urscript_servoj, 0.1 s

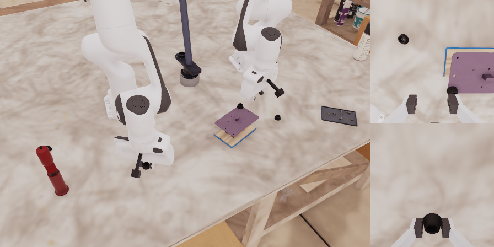R joints -20 8 8 157 -6 15 35, 446 -430 841, 0 -1 -100, -65 -76 1, 27. L joints 24 -2 14 156 2 25 51, 376 112 893, 0 -1 -100, 25 -97 1, 46. Camera 1108 -634 1705, -63 34 -70, 48 88 0
servoj([-0.3443, 0.1336, 0.1469, 2.7426, -0.0977, 0.2670, 0.6028]) # right
rq_move(171) # right
servoj([0.4191, -0.0262, 0.2493, 2.7255, 0.0382, 0.4398, 0.8876]) # left
rq_move(107) # left

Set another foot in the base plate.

servoj([-0.2668, 0.0849, 0.2031, 2.7547, -0.0664, 0.3065, 0.7019]) # right
rq_move(209) # right
servoj([0.3649, -0.0297, 0.1932, 2.7461, 0.0299, 0.4263, 0.7875]) # left
